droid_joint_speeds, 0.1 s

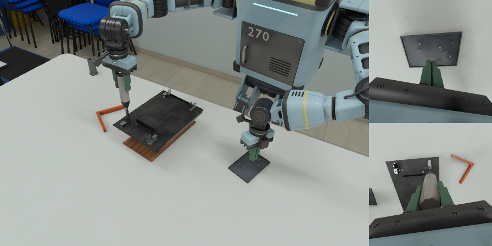R joints 102 33 -85 59 -94 93 15, 612 -302 272, 0 0 -100, 18 -98 0, 33. L joints 91 33 -111 104 -112 71 -37, 412 166 61, 5 9 -99, -91 42 -1, 2. Torso joints 492. Base. Camera 1107 371 826, -59 -46 -67, -63 77 3

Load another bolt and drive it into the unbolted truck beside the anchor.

[-0.02, 0.00, 0.00, -0.01, -0.01, -0.02, -0.01, 0.99, -0.18, 0.27, 0.46, -0.22, 0.77, -0.67, -0.72, 1.00, 0.000, 0.000, 0.000, 0.00]
